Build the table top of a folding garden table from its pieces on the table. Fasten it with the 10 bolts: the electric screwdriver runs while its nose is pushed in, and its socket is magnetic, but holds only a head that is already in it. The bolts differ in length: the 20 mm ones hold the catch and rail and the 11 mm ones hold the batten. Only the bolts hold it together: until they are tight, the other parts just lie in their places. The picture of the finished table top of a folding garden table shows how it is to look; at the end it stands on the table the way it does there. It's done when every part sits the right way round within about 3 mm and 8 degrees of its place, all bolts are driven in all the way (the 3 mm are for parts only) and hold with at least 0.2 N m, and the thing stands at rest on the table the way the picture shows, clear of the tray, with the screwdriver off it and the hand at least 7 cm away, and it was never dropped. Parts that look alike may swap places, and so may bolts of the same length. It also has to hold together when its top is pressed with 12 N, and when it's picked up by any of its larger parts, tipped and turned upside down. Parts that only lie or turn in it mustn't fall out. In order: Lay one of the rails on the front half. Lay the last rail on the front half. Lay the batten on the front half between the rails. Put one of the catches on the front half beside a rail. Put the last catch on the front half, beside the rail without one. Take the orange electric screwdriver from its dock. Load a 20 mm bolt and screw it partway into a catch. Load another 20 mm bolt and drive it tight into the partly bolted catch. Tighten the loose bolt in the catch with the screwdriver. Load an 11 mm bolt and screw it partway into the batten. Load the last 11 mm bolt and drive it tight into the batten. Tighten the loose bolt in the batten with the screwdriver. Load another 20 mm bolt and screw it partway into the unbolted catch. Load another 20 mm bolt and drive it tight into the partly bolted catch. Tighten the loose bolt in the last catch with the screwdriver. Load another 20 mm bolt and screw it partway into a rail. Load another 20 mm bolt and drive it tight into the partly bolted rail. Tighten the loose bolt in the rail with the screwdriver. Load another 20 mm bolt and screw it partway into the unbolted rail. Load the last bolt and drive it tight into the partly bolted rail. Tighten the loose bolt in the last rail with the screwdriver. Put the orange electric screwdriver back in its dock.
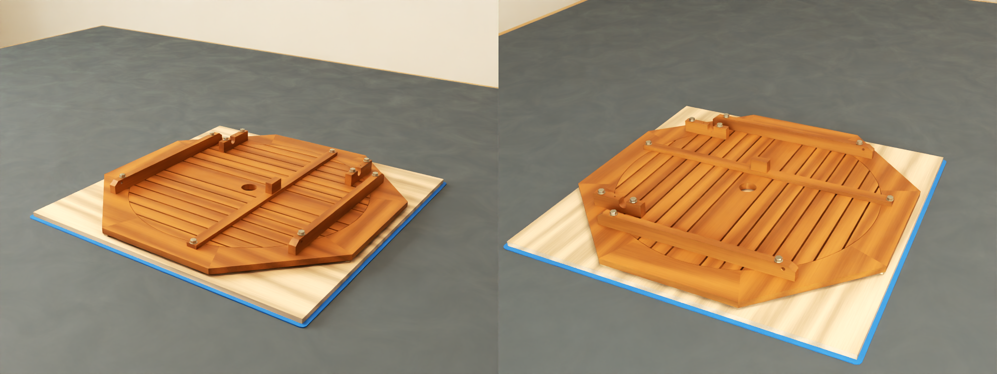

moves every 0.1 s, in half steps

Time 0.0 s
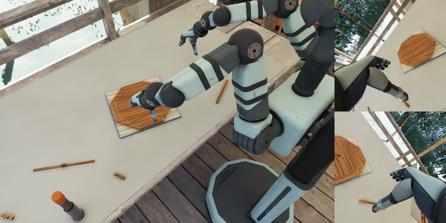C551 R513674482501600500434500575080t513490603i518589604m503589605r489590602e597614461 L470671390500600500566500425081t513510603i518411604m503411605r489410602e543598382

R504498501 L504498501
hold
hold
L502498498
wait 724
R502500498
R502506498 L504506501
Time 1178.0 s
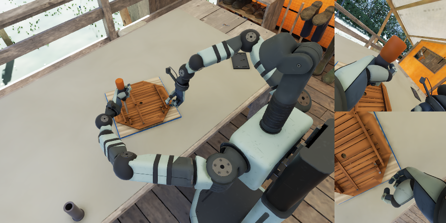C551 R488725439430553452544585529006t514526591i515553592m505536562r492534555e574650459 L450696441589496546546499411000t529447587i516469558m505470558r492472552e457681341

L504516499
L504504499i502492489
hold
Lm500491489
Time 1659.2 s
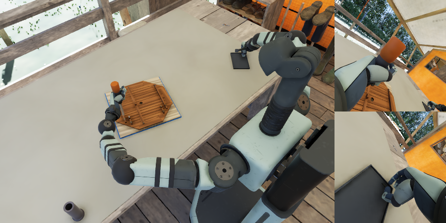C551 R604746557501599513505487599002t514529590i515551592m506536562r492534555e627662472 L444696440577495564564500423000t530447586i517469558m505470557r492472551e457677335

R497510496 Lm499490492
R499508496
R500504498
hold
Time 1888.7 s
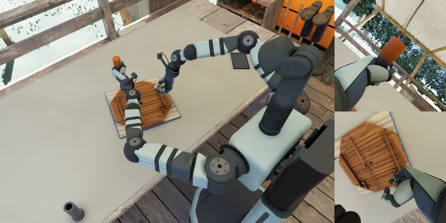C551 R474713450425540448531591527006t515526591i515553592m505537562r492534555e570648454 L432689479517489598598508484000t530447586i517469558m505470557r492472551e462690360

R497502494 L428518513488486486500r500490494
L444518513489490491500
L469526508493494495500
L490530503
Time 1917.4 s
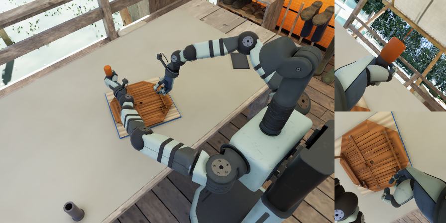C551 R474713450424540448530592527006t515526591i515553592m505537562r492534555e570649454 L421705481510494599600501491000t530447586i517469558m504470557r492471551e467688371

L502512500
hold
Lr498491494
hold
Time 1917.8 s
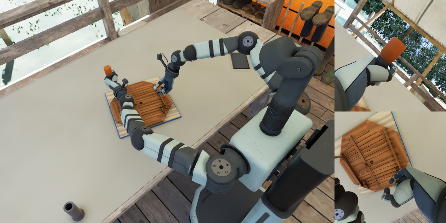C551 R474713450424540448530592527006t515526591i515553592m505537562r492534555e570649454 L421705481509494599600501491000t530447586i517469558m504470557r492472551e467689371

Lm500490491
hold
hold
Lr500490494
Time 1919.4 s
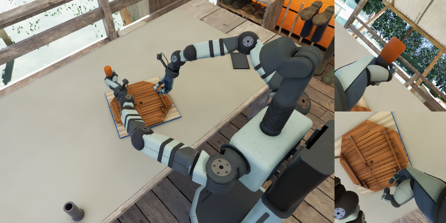C551 R474713450424540448530592527006t515526591i515553592m505537562r492534555e570649454 L421706481509494599600501491000t530447586i516469558m504469558r492471552e467689371

hold
hold
hold
Li501493489
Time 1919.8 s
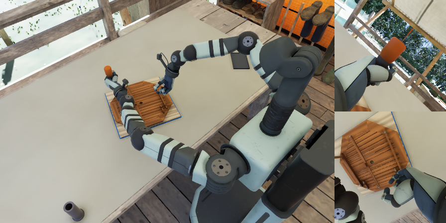C551 R474713450424540448530592527006t515526591i515553592m505537562r492534555e570649454 L421706481509494599600501491000t530447586i516469558m504470557r492471551e467689371

hold
L502512498
hold
hold
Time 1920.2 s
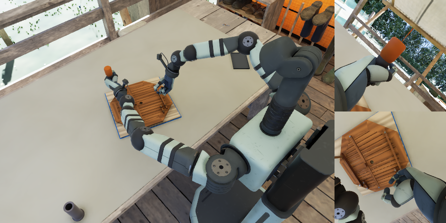C551 R474713450424540448530592527006t515526591i515553592m505537562r492534555e570649454 L421706481509494599600501491000t530447586i516469558m504470557r492471551e467689371

hold
hold
hold
hold
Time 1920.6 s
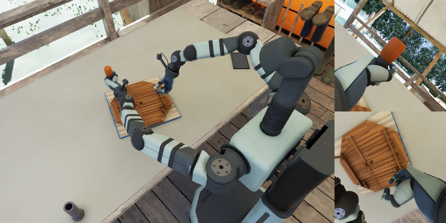C551 R474713450424540448530592527006t515526591i515553592m505537562r492534555e570649454 L421706481509494599600501491000t530447586i516469558m504470557r492471551e467689371

hold
hold
Lm501491491
L502510500
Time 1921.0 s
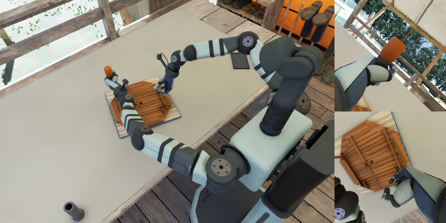C551 R474713450424540448530592527006t515526591i515553592m505537562r492534555e570649454 L421706481509494599600501491000t530447586i516469558m505470557r492471551e467689371

Lr498491493
Li501493488
hold
Lm500491491
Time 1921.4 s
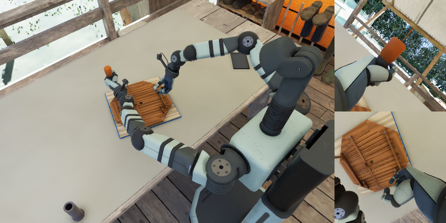C551 R474713450424540448530592527006t515526591i515553592m505537562r492534555e570649454 L421706481509494599600501491000t530447586i517469558m505470557r491472551e467689371

hold
Lr500490494
Lm499491491e517474528
hold
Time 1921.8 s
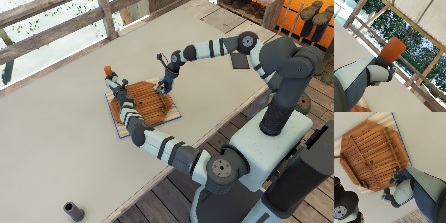C551 R474713450424540448530592527006t515526591i515553592m505537562r492534555e570649454 L421706481510494599600501490000t530447586i517469558m505470557r492472551e468686373

hold
L502512498
hold
Li501492489
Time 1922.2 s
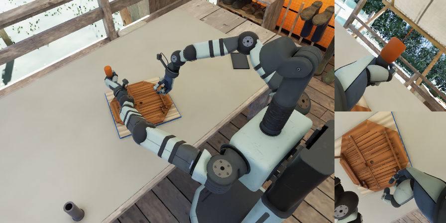C551 R474713450424540448530592527006t515526591i515553592m505537562r492534555e570649454 L421706481510494599600501490000t530447586i517469558m504470557r492472551e468684374

hold
Lm500490491
hold
hold
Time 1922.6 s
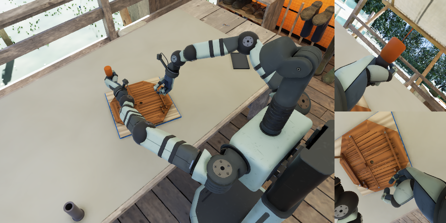C551 R474713450424540448530592527006t515526591i515553592m505537562r492534555e570649454 L421706481510494599600501490000t530447586i517469558m504470557r492472551e468684374

L502510498
L502504498500500500500
L504496499498500500500
L504488499r499490494
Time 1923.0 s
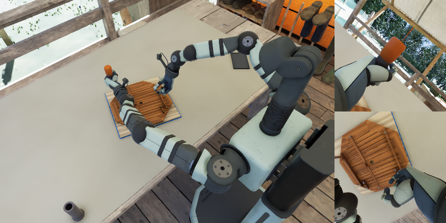C551 R474713450424540448530592527006t515526591i515553592m505537562r492534555e570649454 L421705481509495599600501491000t530447586i517469558m504470557r492472551e468682373

L505478493
L514464470
L525456445
L534468422
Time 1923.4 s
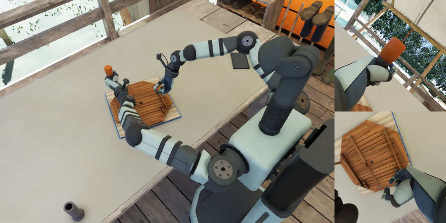C551 R474713450424540448530592527006t515526591i515553592m505537562r492534555e570648454 L424699473509494599600501491000t530447586i517469558m504470557r492471552e465675366

L540478410
L540484408m501490492
L540486410500502502500
L539486414
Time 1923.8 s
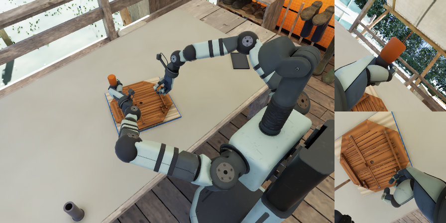C551 R474713450425540448530592527006t515526591i515553592m505537562r492534555e570649454 L432696454509494599600501491000t530447586i517469558m505470557r492471552e460666348

L536494426i502492490
L524512453
L513528477
L505532493m500491491
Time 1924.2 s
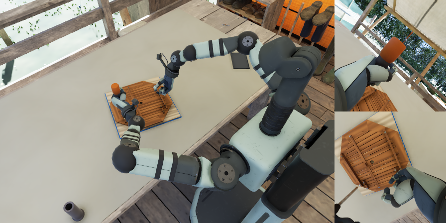C551 R474713450425540448530592527006t515526591i515553592m505537562r492534555e570649454 L436700445509494599600501491000t530447586i517469558m505470557r492471552e459666340

L504522499
hold
L504498499
hold
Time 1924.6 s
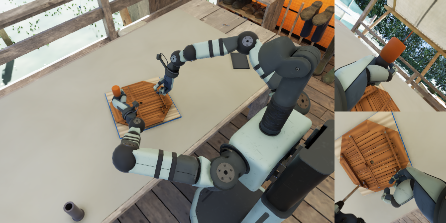C551 R474713450425540448530592527006t515526591i515553592m505537562r492534555e570649454 L436702445510494599600501490000t530447586i517469558m505470557r492471552e459668341

Li501492489
Lm499491491
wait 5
Li501492489
hold
Lm501491491
Lr500491493
hold
hold
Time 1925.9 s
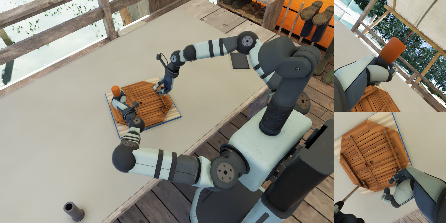C551 R474713450425540448530592527006t515526591i515553592m505537562r492534555e570649454 L436702445510494599600501490000t530447586i517469558m505470557r492472551e459668341

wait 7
Lr499491493
Lm499491491
hold
hold
hold
hold
hold
Li500492489
hold
Lm501491491
L502500500i501492489
L502502498r499490494
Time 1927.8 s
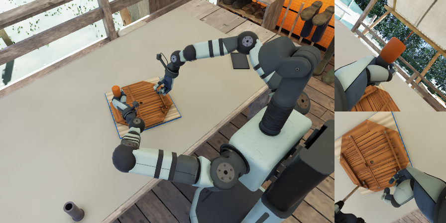C551 R474713450425540448530592527006t515526591i515553592m505537562r492534555e570649454 L436702445510494599600501490000t530447586i516469558m505470557r492472551e459668341

L504504499
L504502499
L504502501
hold
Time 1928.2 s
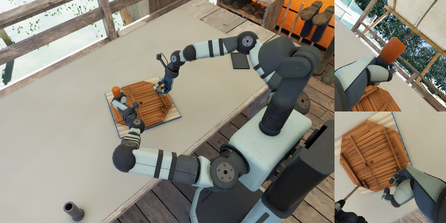C551 R474713450425540448530592527006t515526591i515553592m505537562r492534555e570649454 L436703445510494599600501490000t530447586i516469558m505470557r492471551e459669342

L504500499
Li502492489
L502502500
L502496500
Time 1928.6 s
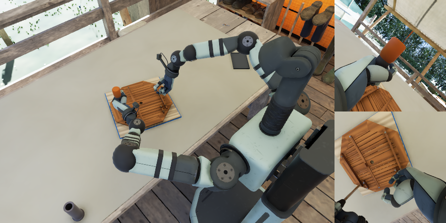C551 R474713450425540448530592527006t515526591i515553592m505537562r492534555e570649454 L436704445510494599600502490000t530447586i517469558m505470557r492472551e459669342

hold
hold
L504496499
Lm499490491
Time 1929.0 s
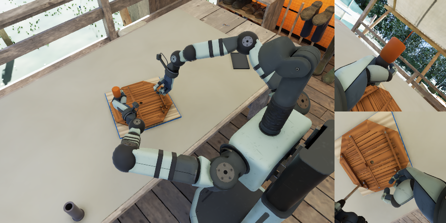C551 R473713450425540448530592527006t515526591i515553592m505537562r492534555e570649454 L436704445510494599600501490000t530447586i517469558m505470557r492472551e459669342

hold
hold
Lr500491493
Li501492490
hold
hold
Lm501490492
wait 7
Lm500491491
hold
hold
hold
hold
Lm499491491r499490494
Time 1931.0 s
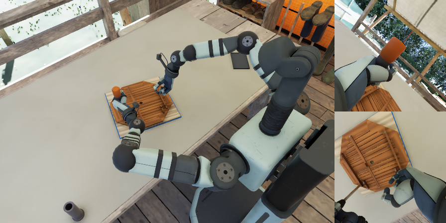C551 R474713450425540448530592527006t515526591i515553592m505537562r492534555e570649454 L436703445510494599600501490000t530447586i517469558m505470557r492472551e459669342

Li500492489
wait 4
Li501492489
Lm501491491r499491493
hold
Li502492489
hold
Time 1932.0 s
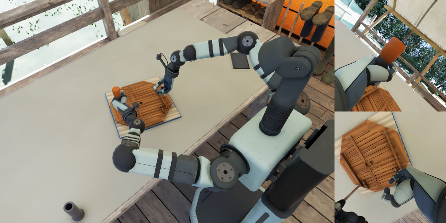C551 R474713450425540448530592527006t515526591i515553592m505537562r492534555e570649454 L436703445510494599600501490000t530447586i517469558m505470557r492472551e459669342

L502502500
L502508500
L504512499
L504512499500500500500
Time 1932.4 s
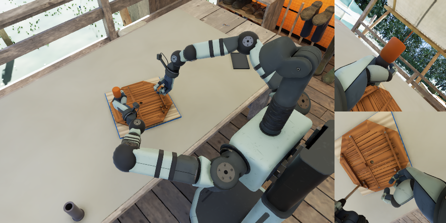C551 R474713450424540448530592527006t515526591i515553592m505537562r492534555e570649454 L436704445510494599600502490000t530447586i517469558m505470557r492472551e459669342

hold
L502510500
hold
L502510498502500500500
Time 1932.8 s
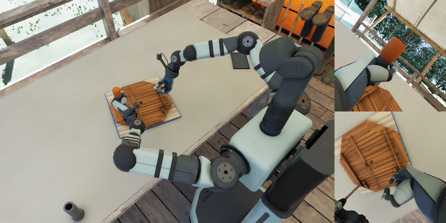C551 R474713450424540448530592527006t515526591i515553592m505537562r492534555e570649454 L436704445510494599600502490000t530447586i517469558m505470557r492472551e459669343

hold
Li501492489m499490491
hold
L502508500
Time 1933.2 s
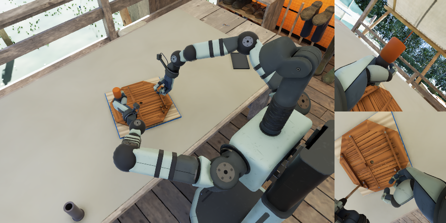C551 R474713450425540448530592527006t515526591i515553592m505537562r492534555e570649454 L436705445510494599600502491000t530447586i517469558m504470557r492472551e458670343

L502510500
hold
Lr500490494
L502510500
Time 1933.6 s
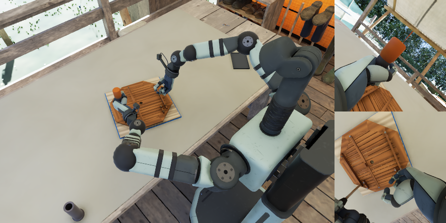C551 R474713450424540448530592527006t515526591i515553592m505537562r492534555e570649454 L436705445510494599600502491000t530447586i517469558m504470557r492472551e458670343

hold
L500508498
L500508498m500490491
Li500492489
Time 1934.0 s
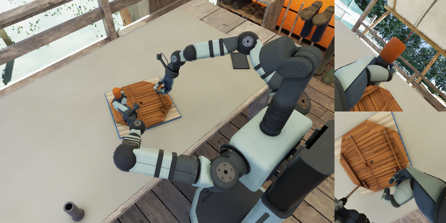C551 R474713450424540448530592527006t515526591i515553592m505537562r492534555e570649454 L436705445510494599600502490000t530447586i517469558m504470557r493472551e458670343

L502510498r499490494
hold
L502510500
hold
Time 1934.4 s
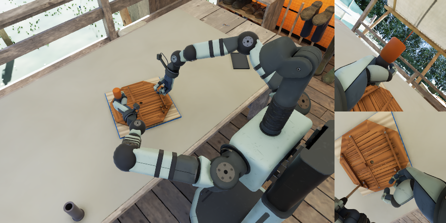C551 R474713450424540448530592527006t515526591i515553592m505537562r492534555e570649454 L436706445510494599600502491000t530447586i516469558m504470557r492472551e458670343

Lm501490491
Li501492489
hold
hold
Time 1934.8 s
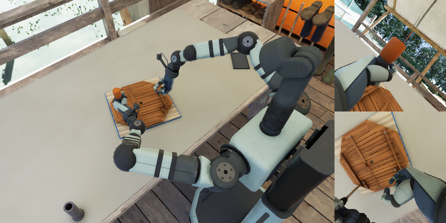C551 R474713450425540448530592527006t515526591i515553592m505537562r492534555e570649454 L436706445510494599600502491000t530447586i516469558m505470557r492472551e458670343

hold
L502510498
hold
Lm499490492
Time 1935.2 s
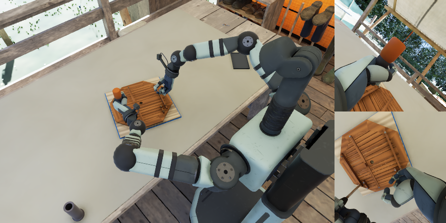C551 R474713450424540448530592527006t515526591i515553592m505537562r492534555e570649454 L436706445509494599600502491000t530447586i516469558m505469558r492471552e458670343

Li501493489m499491491r498491493
hold
hold
L500510500m500491491
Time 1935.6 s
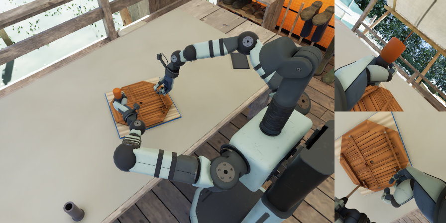C551 R474713450424540448530592527006t515526591i515553592m505537562r492534555e570649454 L436706445510494599600502491000t530446586i517469558m504470558r491471552e458670343

hold
Li501493489r500491493
hold
hold
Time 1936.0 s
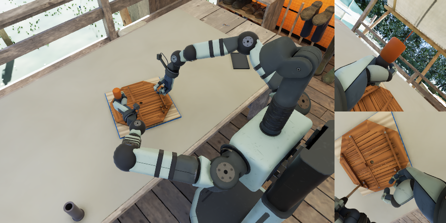C551 R474713450424540448530592527006t515526591i515553592m505537562r492534555e570649454 L436706445510494599600502491000t530446586i517469558m504470557r492472551e458670343

hold
Li501493488m500491491
Le506490529
hold
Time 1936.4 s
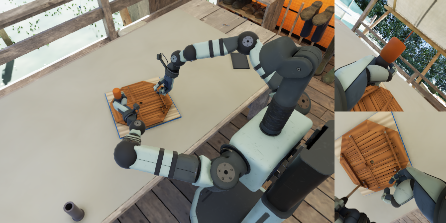C551 R474713450424540448530592527006t515526591i515553592m505537562r492534555e570649454 L436706445510494599600502490000t530447586i517469558m505470557r492472551e459669345

hold
hold
L502508498502500498500
hold
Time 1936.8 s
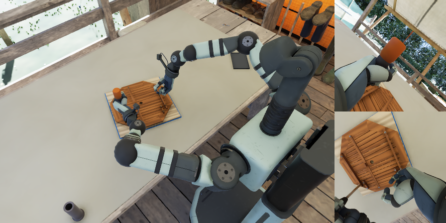C551 R474713450425540448530592527006t515526591i515553592m505537562r492534555e570649454 L436706445509494599600502491000t530447586i517469558m505470557r492472551e459668346

hold
L502502500500500500500
L502496500498500500500
L502492500r499490494
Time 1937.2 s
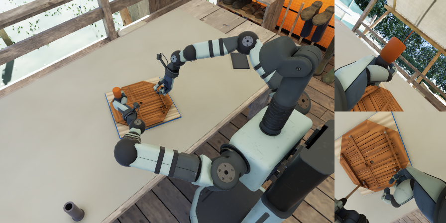C551 R474713450425540448530592527006t515526591i515553592m505537562r492534555e570649454 L436705445509496599600501491000t530447586i517469558m505470557r492472551e460666345

L502486498
L504470497
L504456497
L504462497i501492489
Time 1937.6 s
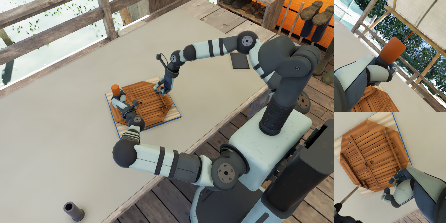C551 R474713450425540448530592527006t515526591i515553592m505537562r492534555e570648454 L436699445509494599600501491000t530447586i517469558m504470557r492472552e460663343

L504474499
L502488500
hold
hold
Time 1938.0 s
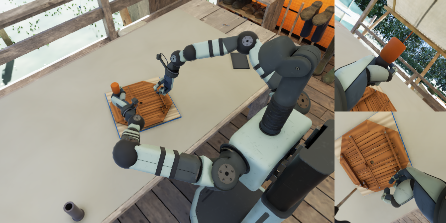C551 R474713450425540448530592527006t515526591i515553592m505537562r492534555e570648454 L436697445509494599600501491000t530447586i517469558m504470557r492472552e460662342

L504496499
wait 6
Lr500491493
hold
Lm501491491
hold
hold
hold
hold
hold
Li502492490m500491491
Lr499490494
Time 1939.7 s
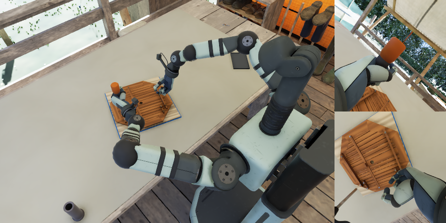C551 R474713450425540448530592527006t515526591i515553592m505537562r492534555e570648454 L436697445509494599600501491000t530447586i517469558m505470557r492472551e460662341

hold
Lm499491491
hold
Li501492489
hold
hold
hold
hold
hold
Li501492489
hold
hold
Lm501491491
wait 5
Lr499491493
hold
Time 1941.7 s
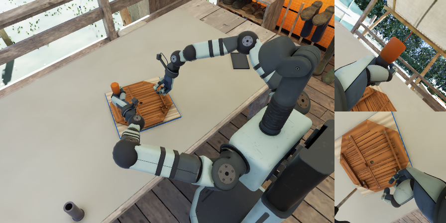C551 R474713450425540448530592527006t515526591i515553592m505537562r492534555e570648454 L436697445509494599600501491000t530447586i517469558m505470557r492472551e460662341

hold
Lm500490491
hold
hold
Lm499490491
Li500492489
hold
hold
hold
Li501492489
hold
hold
Lm501490491
hold
Li502492489
Lr500490494
hold
hold
hold
hold
hold
hold
Li501492489
hold
Lm499490491r499491493
hold
hold
hold
hold
hold
hold
hold
Lm501490491
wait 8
Lm499490491
Li500492489
hold
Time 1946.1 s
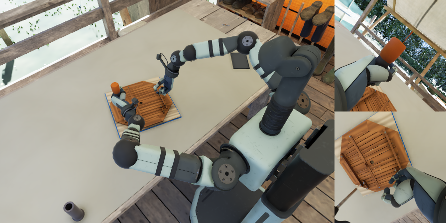C551 R474713450425540448530592527006t515526591i515553592m505537562r492534555e570648454 L436697445509494599600501491000t530447586i517469558m504470557r492472551e460662341

hold
hold
hold
hold
Li501492490m501490491
hold
hold
Li502492489
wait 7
Lm499490491
hold
Li501492489
Lr500490494
hold
hold
hold
hold
Lm501490491
Lr499491494
hold
hold
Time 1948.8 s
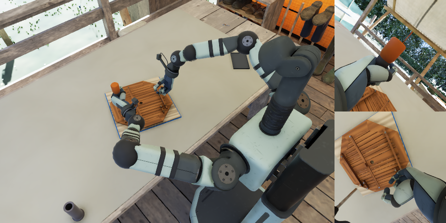C551 R474713450425540448530592527006t515526591i515553592m505537562r492534555e570648454 L436697445509494599600501491000t530447586i517469558m505470557r492472551e460662341

hold
Lr499491493
hold
hold
Li500492489
Lm499491491
hold
hold
Li501492489
hold
hold
hold
Lm501490491
Li502492489
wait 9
Li501492489m499491491
hold
hold
hold
hold
Lr500490494
hold
Lm501491491
hold
hold
hold
